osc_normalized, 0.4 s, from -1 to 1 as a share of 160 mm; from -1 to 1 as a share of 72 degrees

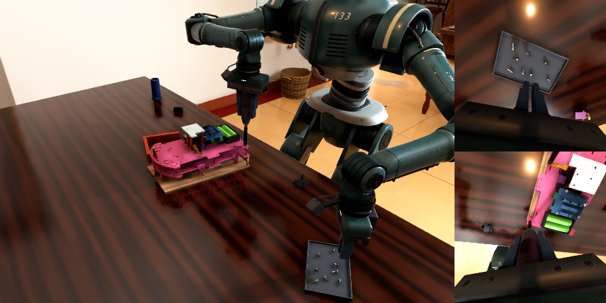R 381 -40 191, 1 0 -100, 34 -94 1, 31. L 486 409 50, 0 0 -100, -70 -72 0, 7. Base. Camera 1031 685 634, -53 -67 -51, -78 62 0

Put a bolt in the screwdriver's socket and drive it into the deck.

[0.010, -0.009, -0.002, 0.000, 0.000, 0.000, 1.00, 0.000, 0.000, 0.000, 0.000, 0.000, 0.000, 0.84, 0.000, 0.000, 0.000]
